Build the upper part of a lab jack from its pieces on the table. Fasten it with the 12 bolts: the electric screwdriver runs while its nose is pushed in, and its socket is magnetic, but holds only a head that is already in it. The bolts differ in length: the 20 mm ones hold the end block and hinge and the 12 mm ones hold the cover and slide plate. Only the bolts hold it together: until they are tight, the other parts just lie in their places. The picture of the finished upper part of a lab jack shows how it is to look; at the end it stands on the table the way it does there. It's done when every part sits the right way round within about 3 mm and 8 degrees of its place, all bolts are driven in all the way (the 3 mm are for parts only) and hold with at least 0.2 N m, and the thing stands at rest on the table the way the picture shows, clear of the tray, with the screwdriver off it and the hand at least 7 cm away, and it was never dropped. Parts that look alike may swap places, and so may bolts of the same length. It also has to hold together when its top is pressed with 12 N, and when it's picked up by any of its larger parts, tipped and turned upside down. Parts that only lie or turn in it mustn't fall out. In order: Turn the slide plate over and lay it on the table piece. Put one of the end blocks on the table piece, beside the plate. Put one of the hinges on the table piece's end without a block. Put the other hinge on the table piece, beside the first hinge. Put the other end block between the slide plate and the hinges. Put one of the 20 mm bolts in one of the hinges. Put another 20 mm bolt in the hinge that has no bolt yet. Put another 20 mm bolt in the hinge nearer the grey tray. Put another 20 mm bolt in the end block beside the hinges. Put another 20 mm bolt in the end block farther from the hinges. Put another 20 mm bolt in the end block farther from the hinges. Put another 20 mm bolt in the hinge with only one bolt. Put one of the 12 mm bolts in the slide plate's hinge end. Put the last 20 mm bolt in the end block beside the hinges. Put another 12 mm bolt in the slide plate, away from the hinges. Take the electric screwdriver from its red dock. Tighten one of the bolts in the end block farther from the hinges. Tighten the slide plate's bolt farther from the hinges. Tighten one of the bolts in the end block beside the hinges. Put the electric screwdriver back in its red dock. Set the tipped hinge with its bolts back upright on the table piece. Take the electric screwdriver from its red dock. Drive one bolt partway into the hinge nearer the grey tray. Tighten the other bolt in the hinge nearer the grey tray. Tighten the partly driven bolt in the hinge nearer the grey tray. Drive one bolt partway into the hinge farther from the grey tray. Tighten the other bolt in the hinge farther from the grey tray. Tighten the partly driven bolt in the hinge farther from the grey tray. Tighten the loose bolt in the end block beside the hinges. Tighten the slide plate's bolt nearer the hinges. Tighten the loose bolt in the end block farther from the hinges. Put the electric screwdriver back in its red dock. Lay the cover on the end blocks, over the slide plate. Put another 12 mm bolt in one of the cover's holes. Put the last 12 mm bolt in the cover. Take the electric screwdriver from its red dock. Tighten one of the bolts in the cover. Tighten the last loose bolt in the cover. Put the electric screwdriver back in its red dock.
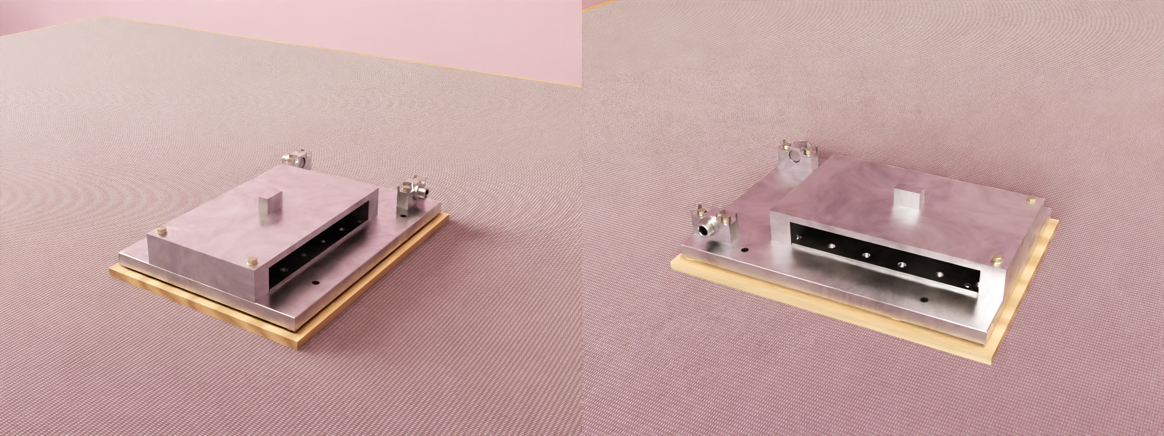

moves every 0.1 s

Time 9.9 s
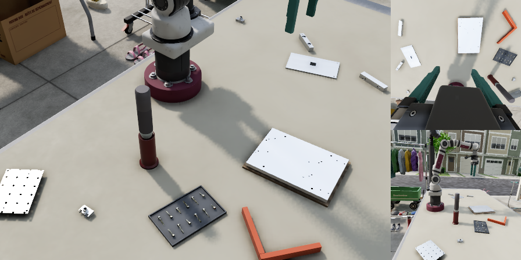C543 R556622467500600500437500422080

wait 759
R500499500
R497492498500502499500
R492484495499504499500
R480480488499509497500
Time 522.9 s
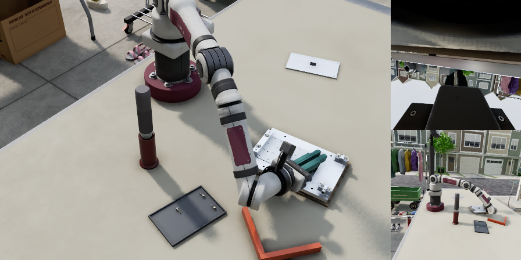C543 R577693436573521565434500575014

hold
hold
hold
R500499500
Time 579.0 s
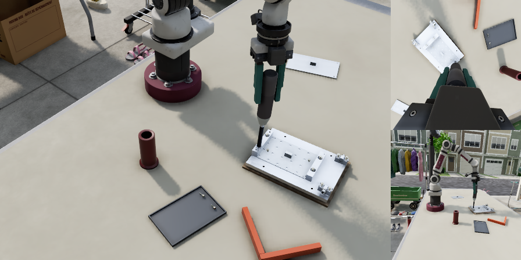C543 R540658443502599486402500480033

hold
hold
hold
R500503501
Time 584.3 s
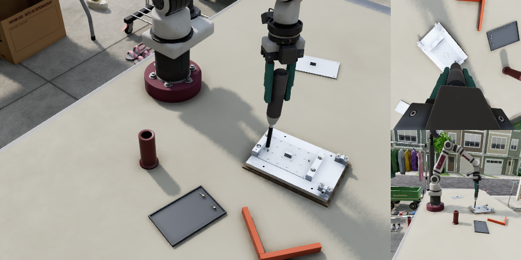C543 R546658443502599486402499480033

hold
R500499500
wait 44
R500500500
R501501499
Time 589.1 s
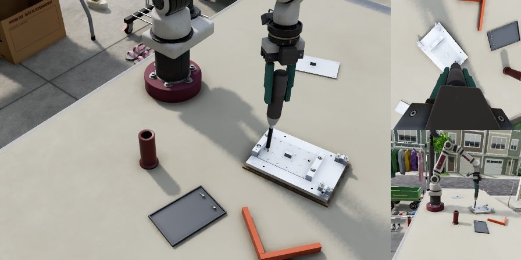C543 R546658443502599486402500480033

R501502499
R500502499
R500501500
hold
hold
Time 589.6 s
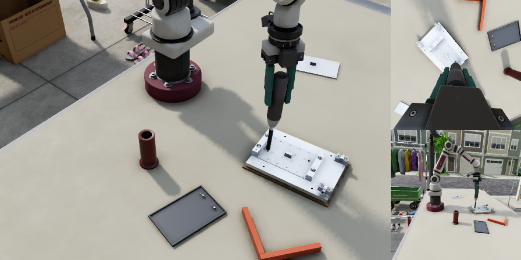C543 R546659443502599486402500480033

R500499500
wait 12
R500500500
R500501500
R500502500
R500502500
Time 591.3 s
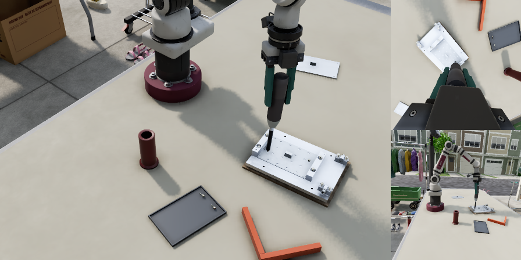C543 R546659443502599486402500480033

hold
hold
R500503500
R500505500
R500506500
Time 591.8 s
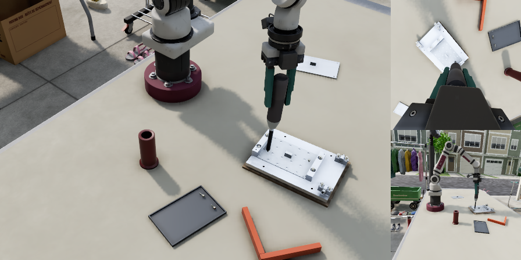C543 R546660443502599486402499480033

R500506500
hold
R500506500
hold
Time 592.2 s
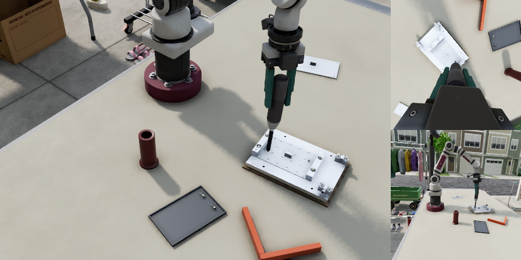C543 R546661443502599486402499480033

hold
hold
hold
hold
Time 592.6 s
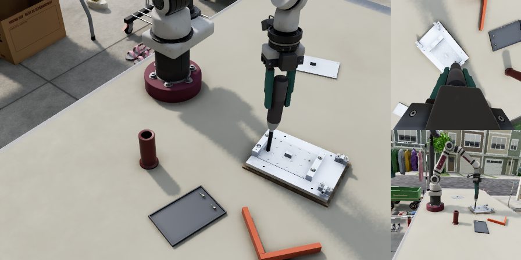C543 R546661443502599486402499480033

R500504500
hold
hold
hold
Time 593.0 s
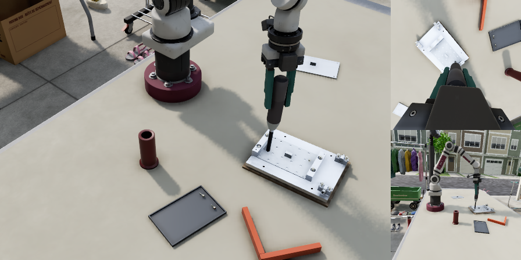C543 R546661443502599486402499480033

hold
hold
hold
hold
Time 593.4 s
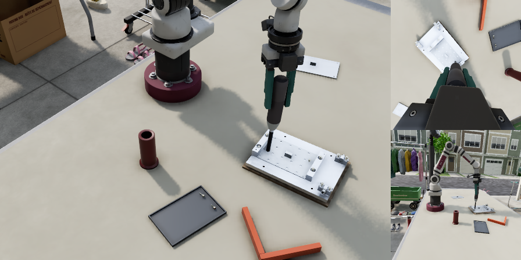C543 R546661443502599486402499480033

R500504500
hold
hold
hold
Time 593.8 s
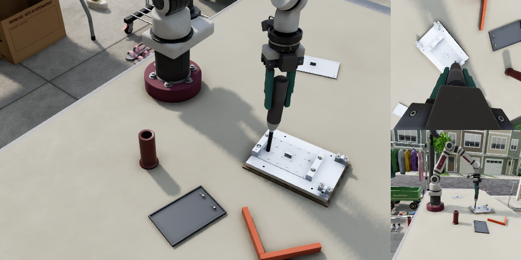C543 R546662443502599486402499480033

R500504500
hold
hold
hold
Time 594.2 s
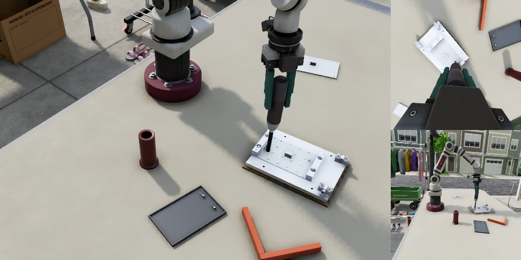C543 R546662443502599486402499480033

R500504500
hold
hold
hold
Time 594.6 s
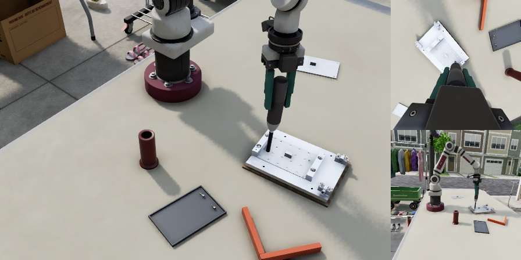C543 R546662443502599486402499480033

hold
R500504500
hold
hold
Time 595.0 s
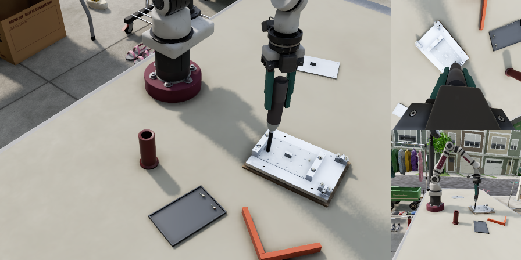C543 R546662443502599486402499480033

R500504500
hold
hold
hold
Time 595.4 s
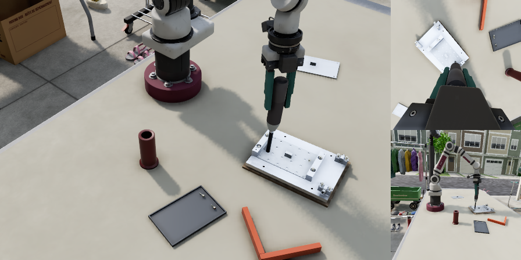C543 R546662443502599486402499480033

hold
hold
hold
hold
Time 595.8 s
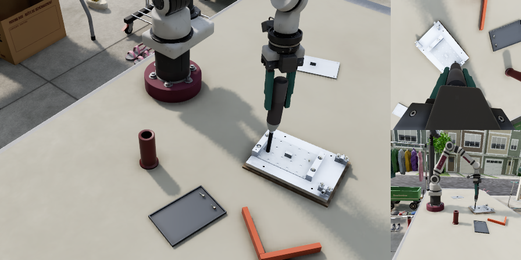C543 R546662443502599486402499480033

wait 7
R500503500
R500500500
R500496500
R500494500
R501492500
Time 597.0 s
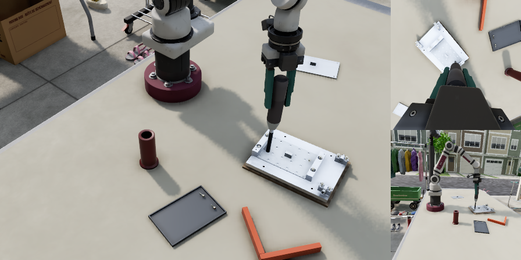C543 R546661443502599486402499480033

R502487499
R504485497
R514487490
R525490482
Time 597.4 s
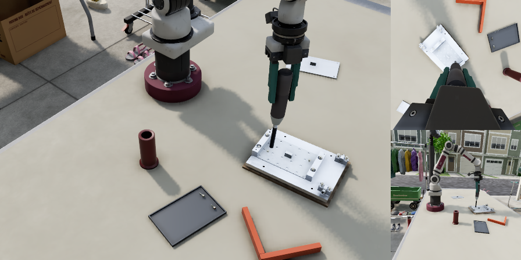C543 R549656441502599486402499480033

R535493474
R539495471
R538496471
R532497474
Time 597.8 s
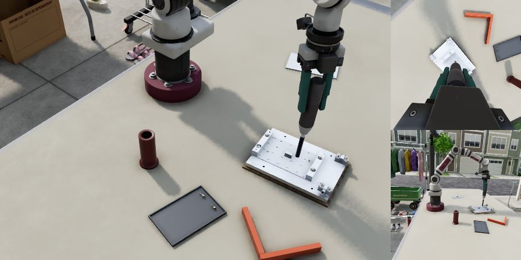C543 R564654430501599487402499480033

R523500482
R513503490
R506502495
hold
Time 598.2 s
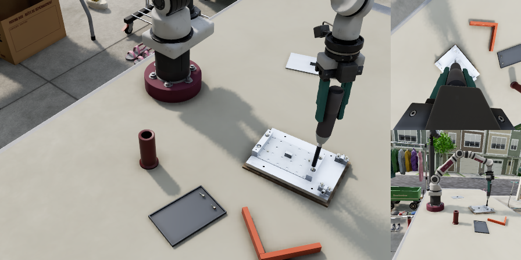C543 R570654425502599486402499480033

hold
hold
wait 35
R500501500
R499502499
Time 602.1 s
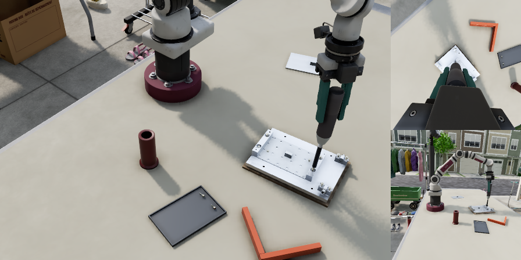C543 R570655425502599486402500480033

R499502499
R500501500
hold
R500500500
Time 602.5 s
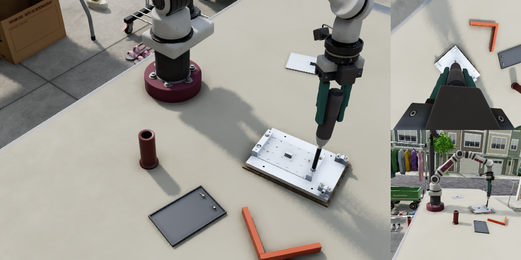C543 R570656425502599486402500480033

hold
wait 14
R500500500
R500501500
R500502501
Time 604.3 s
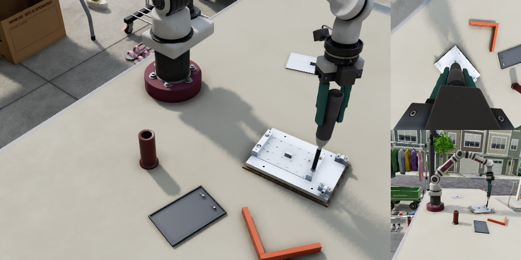C543 R570656424502599486402500480033

R500502500
R500504500
R500506499
R500506499
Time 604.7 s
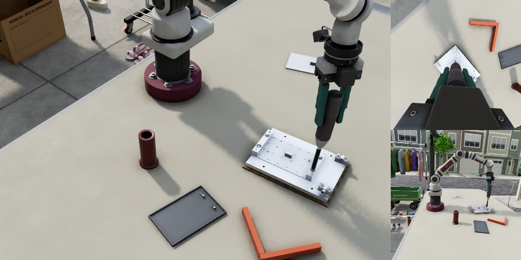C543 R570657425502599486402499480033

R500506499
hold
R500505500
hold
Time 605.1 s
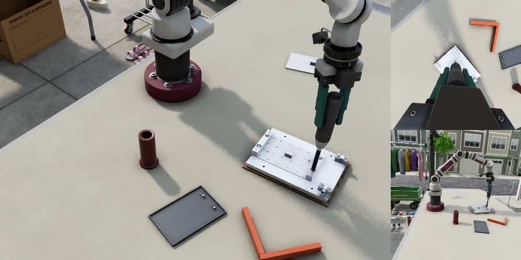C543 R570658424502599486402500480033

hold
hold
hold
hold
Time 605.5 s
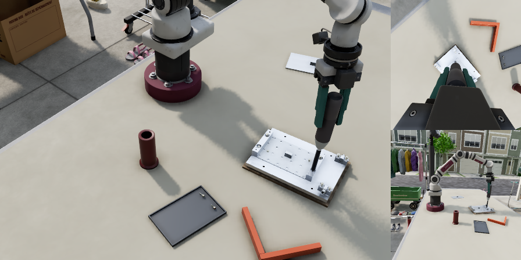C543 R570658424502599486402500480033

R500504500
hold
hold
hold
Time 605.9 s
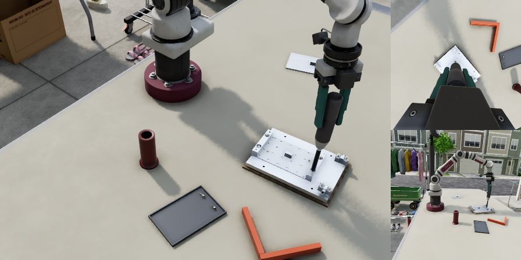C543 R570658424502599486402500480033

hold
hold
R500504501
hold
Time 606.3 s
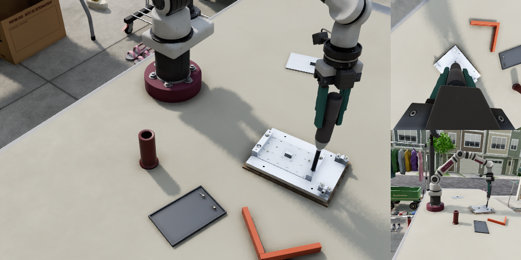C543 R570658424502599486402500480033

hold
R500504500
hold
R499505500
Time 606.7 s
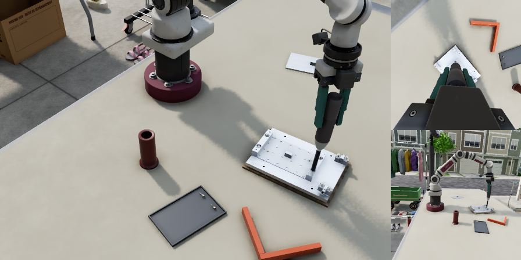C543 R570658424502599486402499480033

hold
hold
hold
hold
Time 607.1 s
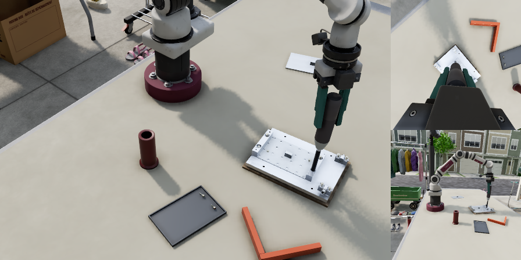C543 R570658424503599486402500480033

R500504500
hold
R500504500
hold
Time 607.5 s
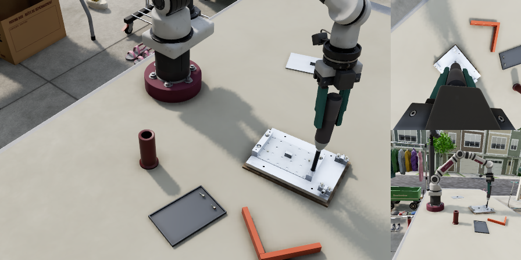C543 R570658424503599486402500480033

R500505500
hold
hold
hold
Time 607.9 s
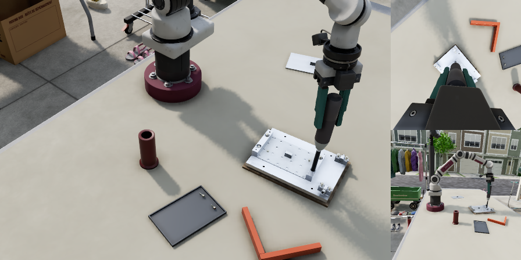C543 R570659424502599486402500480033

hold
hold
hold
hold
